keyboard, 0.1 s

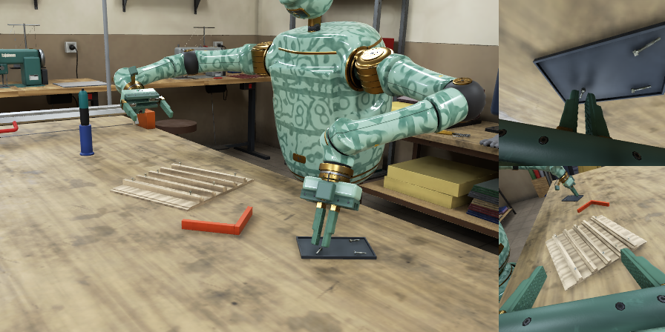R -294 273 1573, 53 40 -75, -81 0 -58, 110. L 151 413 955, -21 91 -37, 87 0 -50, 11. Base. Camera 439, 0 26 96, 100 -2 0

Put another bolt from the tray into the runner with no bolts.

L> f1
